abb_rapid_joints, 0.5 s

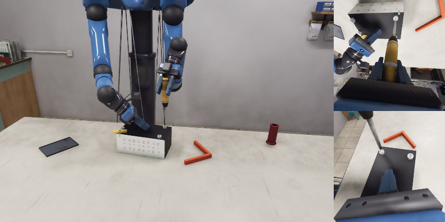R joints -22 33 63 45 -89 99, 545 145 115, -17 69 -71, 97 25 1, 0. L joints 10 11 134 20 -108 -18, 528 220 277, 59 -22 -78, 35 94 -1, 34. Torso joints 657. Base. Camera 1505 341 609, -91 -10 -39, -11 99 1
T_ROB_R: MoveAbsJ [-22.3,32.7,63.3,44.8,-89.1,99.3], vmax, fine, tool0;
T_ROB_R: g_MoveTo 0.0;
T_ROB_L: MoveAbsJ [10.1,11.1,133.6,19.8,-108.3,-17.8], vmax, fine, tool0;
T_ROB_L: g_MoveTo 34.1;
Set_torso [657.1];
Set_base [0.0,0.0,0.0];

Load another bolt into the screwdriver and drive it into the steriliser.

T_ROB_R: MoveAbsJ [-22.4,32.7,62.5,44.5,-88.6,99.0], vmax, fine, tool0;
T_ROB_R: g_MoveTo 0.9;
T_ROB_L: MoveAbsJ [10.1,11.3,133.5,19.8,-108.3,-17.8], vmax, fine, tool0;
T_ROB_L: g_MoveTo 24.3;
Set_base [0.0,0.1,0.0];
